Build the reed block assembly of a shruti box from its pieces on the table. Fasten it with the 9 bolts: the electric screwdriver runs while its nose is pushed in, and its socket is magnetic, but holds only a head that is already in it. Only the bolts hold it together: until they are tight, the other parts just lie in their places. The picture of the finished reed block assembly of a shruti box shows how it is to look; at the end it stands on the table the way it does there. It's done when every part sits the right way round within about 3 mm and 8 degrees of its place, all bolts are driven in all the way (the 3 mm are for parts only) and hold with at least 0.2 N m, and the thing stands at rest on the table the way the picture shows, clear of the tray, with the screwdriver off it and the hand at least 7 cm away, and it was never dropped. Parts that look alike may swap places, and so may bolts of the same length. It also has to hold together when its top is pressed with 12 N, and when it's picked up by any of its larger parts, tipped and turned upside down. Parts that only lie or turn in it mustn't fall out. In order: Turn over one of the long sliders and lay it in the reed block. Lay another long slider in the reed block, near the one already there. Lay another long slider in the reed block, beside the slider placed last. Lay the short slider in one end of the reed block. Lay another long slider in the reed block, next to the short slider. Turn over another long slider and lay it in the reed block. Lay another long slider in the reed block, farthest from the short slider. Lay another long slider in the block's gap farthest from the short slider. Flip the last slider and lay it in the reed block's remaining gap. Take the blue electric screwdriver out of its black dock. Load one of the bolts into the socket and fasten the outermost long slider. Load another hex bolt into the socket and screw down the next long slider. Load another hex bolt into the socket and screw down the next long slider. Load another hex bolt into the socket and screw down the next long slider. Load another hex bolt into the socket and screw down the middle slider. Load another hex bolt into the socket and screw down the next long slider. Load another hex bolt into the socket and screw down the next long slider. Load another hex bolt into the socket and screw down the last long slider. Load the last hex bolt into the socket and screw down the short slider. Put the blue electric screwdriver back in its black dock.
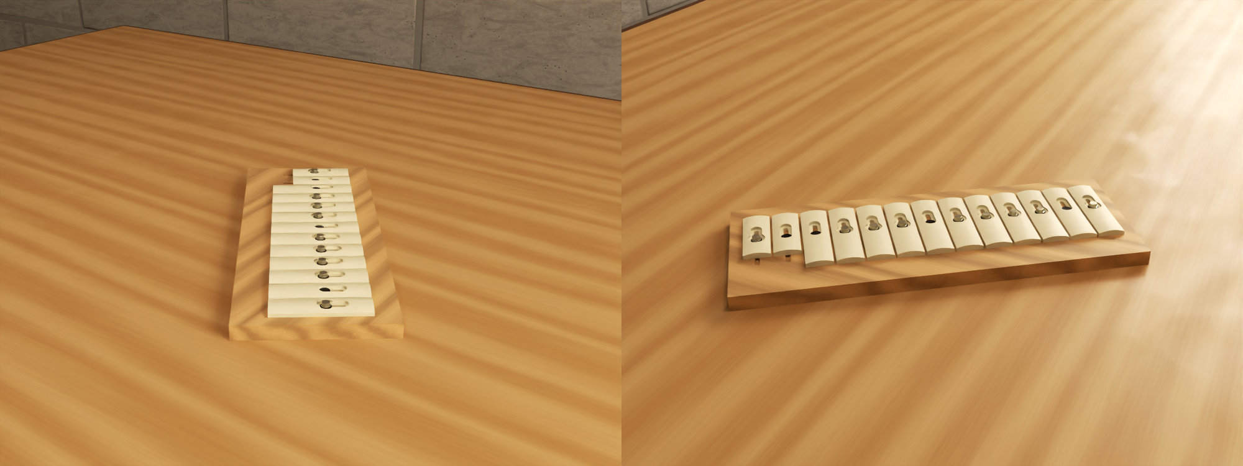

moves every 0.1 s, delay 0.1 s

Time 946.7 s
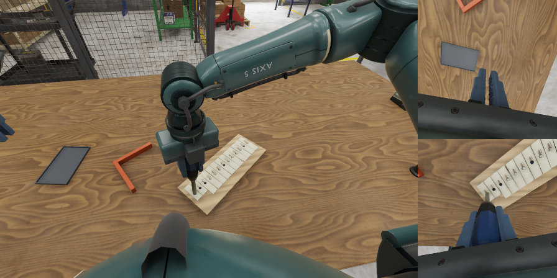C546 R492590312500600500591500542029e564515320 L403563313501600500499500400008e371536250

hold
hold
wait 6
R500501501
R501498501
R504498502499500503500e510498498
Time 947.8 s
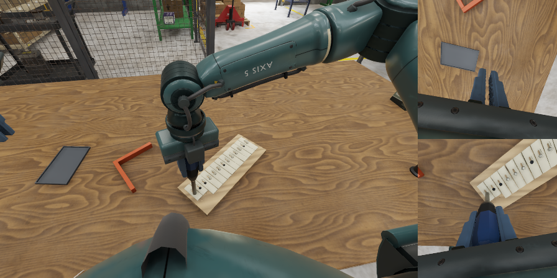C546 R492590312500600499591501541029e564514319 L403563313501600500499500400008e371536250

R508500504498500507500
R512500506496500512500
R515501507494500515500
R516502508493500516500
R516503508493500516500
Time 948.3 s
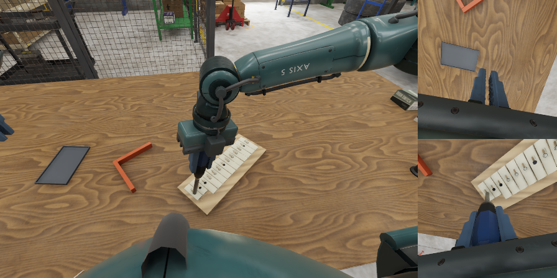C546 R499590315474596488587528540029e585521317 L403563313501600500499500400008e371535250

R515503507494501514500
R512503505495501512500
R509500504496500509500
R507496503497500506500
R505494502
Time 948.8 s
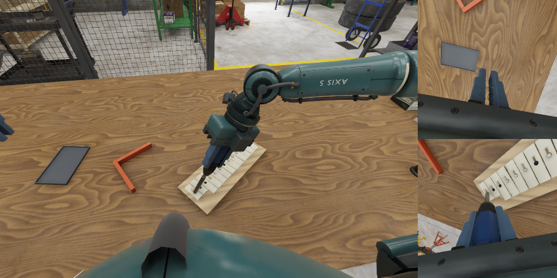C546 R504591317458589481581546536029e600530310 L403563313501600500499500400008e371535250

R503495501500500501500
hold
hold
hold
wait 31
R505496503499501500500
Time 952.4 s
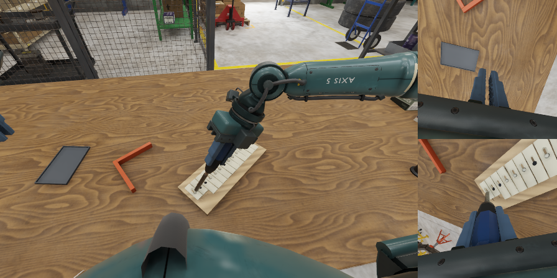C546 R505590318457589481581546536029e601530310 L403563313501600500499500400008e371535250

R516490507498504498500
R528482513497508496500e517490486
R537475516497511495500
R542472519496512494500
R544473520496513493500
